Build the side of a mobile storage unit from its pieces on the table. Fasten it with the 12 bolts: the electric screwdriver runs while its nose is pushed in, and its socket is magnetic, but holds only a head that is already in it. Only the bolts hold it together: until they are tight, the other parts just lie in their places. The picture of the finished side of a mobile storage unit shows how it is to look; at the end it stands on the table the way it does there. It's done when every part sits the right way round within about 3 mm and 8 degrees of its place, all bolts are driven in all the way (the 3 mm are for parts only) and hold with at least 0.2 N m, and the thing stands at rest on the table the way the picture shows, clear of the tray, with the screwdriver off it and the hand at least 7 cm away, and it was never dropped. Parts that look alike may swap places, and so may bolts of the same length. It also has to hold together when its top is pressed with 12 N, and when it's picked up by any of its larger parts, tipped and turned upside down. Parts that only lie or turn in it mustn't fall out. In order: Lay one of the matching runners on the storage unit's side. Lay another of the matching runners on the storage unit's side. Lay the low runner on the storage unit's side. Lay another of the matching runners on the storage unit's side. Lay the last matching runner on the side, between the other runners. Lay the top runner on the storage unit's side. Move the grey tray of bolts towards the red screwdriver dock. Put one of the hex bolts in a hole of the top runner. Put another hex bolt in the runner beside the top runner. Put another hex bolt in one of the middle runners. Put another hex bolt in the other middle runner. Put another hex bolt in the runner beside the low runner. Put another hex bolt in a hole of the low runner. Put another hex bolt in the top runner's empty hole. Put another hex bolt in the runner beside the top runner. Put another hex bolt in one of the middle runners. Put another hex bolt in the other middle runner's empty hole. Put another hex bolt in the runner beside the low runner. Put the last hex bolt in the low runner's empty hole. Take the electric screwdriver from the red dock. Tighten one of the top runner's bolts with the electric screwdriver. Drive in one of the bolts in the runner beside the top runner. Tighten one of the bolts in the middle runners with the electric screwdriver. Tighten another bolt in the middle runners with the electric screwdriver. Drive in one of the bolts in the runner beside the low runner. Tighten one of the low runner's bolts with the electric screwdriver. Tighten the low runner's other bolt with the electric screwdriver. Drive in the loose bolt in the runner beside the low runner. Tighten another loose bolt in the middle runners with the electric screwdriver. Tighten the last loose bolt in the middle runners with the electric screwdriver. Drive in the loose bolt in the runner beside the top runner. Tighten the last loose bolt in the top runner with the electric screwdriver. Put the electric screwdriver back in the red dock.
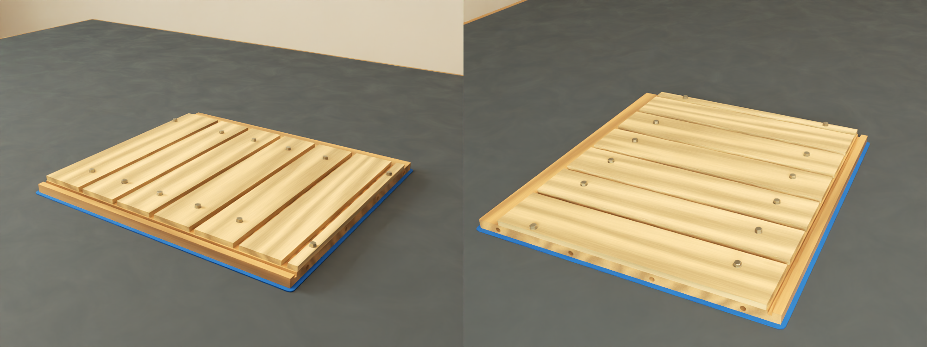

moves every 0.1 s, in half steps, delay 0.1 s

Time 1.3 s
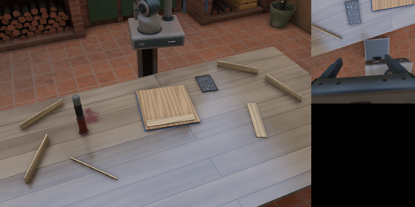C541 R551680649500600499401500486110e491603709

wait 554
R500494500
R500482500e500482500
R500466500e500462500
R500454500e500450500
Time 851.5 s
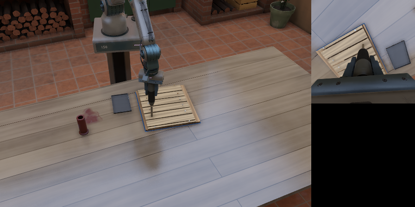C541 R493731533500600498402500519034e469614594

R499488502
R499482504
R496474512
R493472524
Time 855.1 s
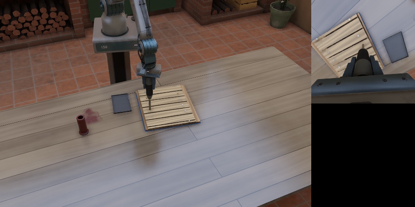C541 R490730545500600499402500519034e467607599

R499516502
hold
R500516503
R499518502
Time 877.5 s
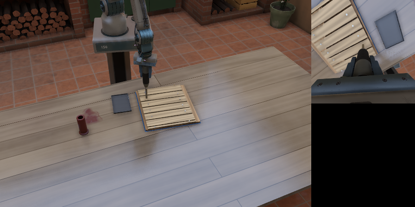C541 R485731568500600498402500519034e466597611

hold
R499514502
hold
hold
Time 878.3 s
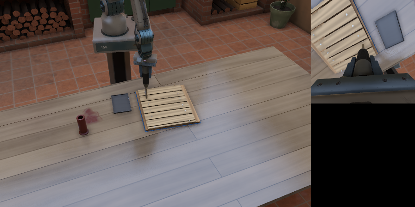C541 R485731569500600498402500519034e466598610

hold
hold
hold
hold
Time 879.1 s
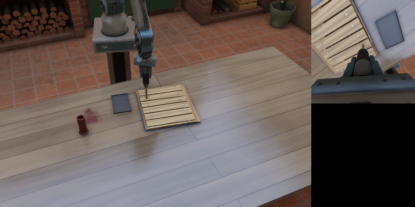C541 R485731569500600498402500519034e466598610

hold
hold
hold
hold
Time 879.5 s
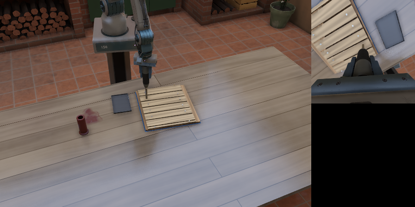C541 R485731569500600498402500518034e466598610

hold
hold
hold
hold
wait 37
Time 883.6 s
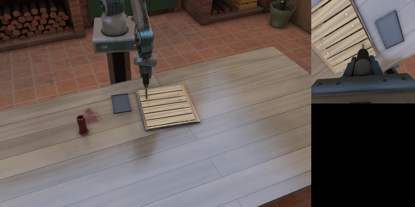C541 R485731569500600498402500519034e466598610

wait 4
R499508502
R499502502
R499492502
R498482503
R498478510
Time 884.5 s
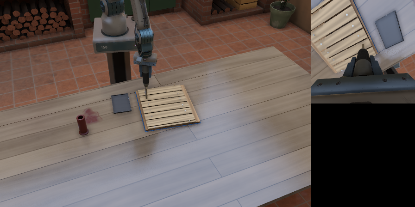C541 R485730569500600498402500519034e465597612

R496472519
R492480536
R486490551
R486498549
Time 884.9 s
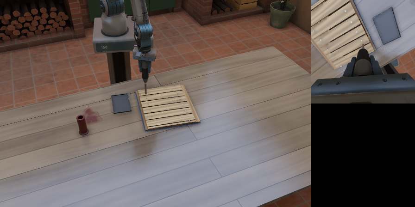C541 R483726576500600499402500519034e463592618

R490502535
R496506519
R498506506
R500504500
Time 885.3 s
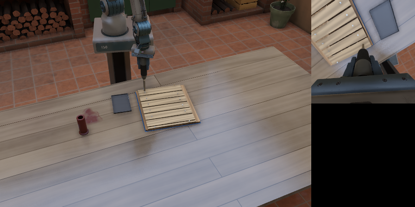C541 R482727581500600499402500519034e463591619

R500504500
R502504501
R500504500
R501506498
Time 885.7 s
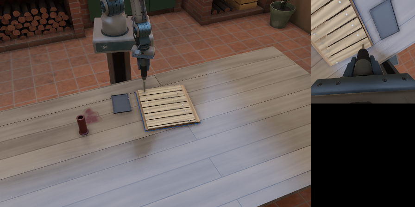C541 R482728581499600499402500519034e464592618

R500506497
R500506497
R500510500
R500510500
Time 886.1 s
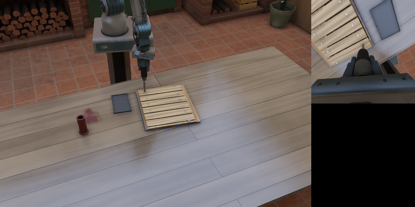C541 R482729581500600499402500519034e464593617

R500512500
R498512499
R497514500
R498516503
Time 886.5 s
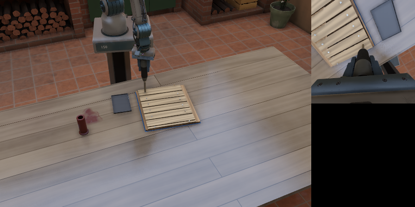C541 R482730580500600498402500520034e464593617

hold
hold
hold
hold
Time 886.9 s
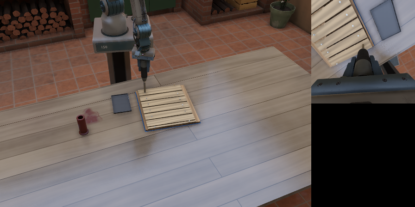C541 R482730580500600498402500519034e465593616

hold
hold
hold
hold
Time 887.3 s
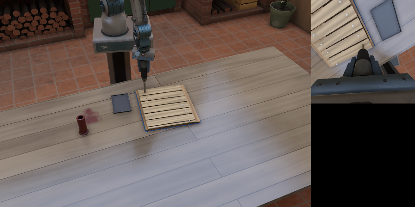C541 R482731580500600498402500519034e465594616

hold
hold
hold
hold
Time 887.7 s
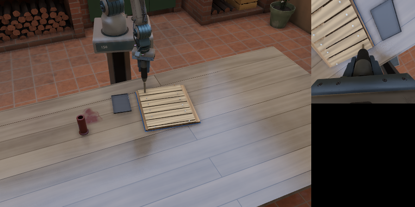C541 R482731580500600498402500519034e465594616

hold
hold
hold
hold
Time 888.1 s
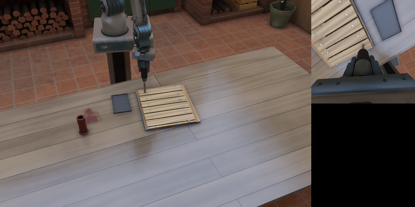C541 R482731580500600498402500519034e465594616

hold
hold
hold
hold
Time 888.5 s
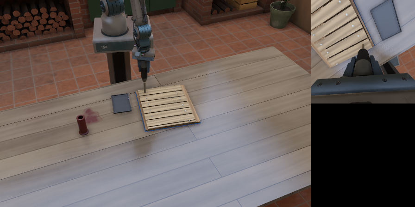C541 R482731580500600498402500519034e465594616

hold
hold
hold
R500506503
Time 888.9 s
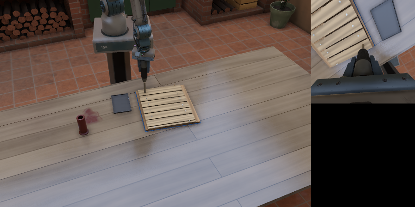C541 R482731580500600498402500519034e465594616

R502508501
hold
hold
R499508502
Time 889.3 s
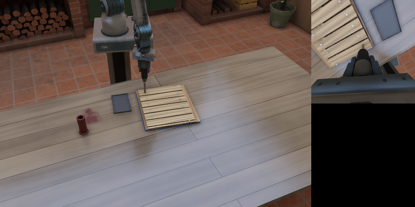C541 R482731580499600498402500519034e465594616

hold
hold
R499508502
hold
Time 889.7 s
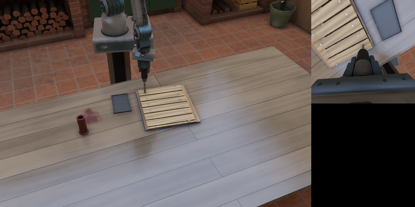C541 R482731580499600498402500519034e465594616

hold
R502508501
hold
R500508500
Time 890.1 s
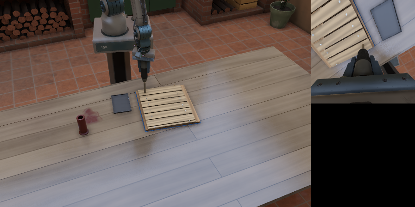C541 R482731580499600498402499519034e466594616

hold
hold
R497510500
hold
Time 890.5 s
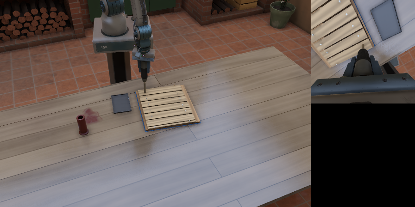C541 R482731580500600499402500519034e465594616

hold
R500510500
hold
hold
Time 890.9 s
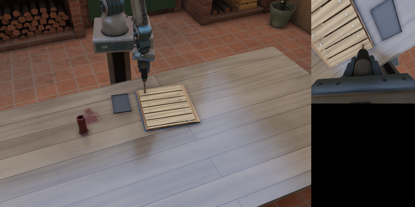C541 R482731580500600499402500519034e465594615

hold
hold
hold
hold
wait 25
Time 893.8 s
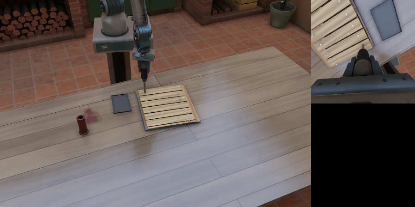C541 R482731580500600499402500519034e465594615

hold
hold
hold
hold
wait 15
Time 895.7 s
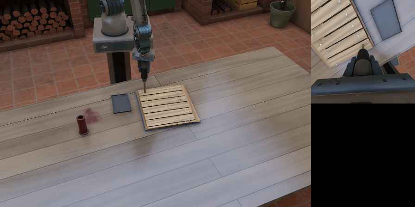C541 R482731580500600499402500519034e465594615

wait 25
R500506500
R500502500
R500490500
R500476500
R513472506
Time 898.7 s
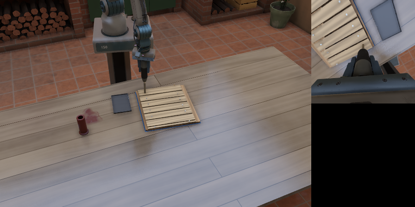C541 R482730580499600499402500519034e464593617

R532470513
R557476523
R580482532
R591488537
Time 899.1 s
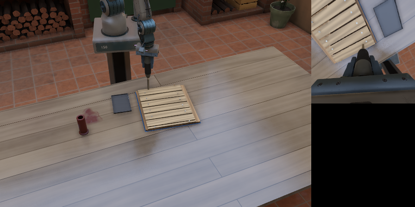C541 R491725584499600499402500519034e468591624

R591492537
R590498536
R589506537
R582508533
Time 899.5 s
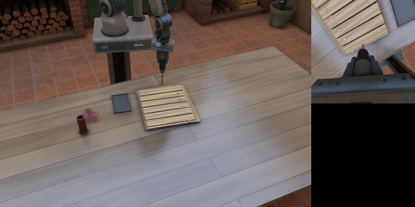C541 R512724592499600499402499519034e478594628

R569506526
R543502515
R518502505
hold
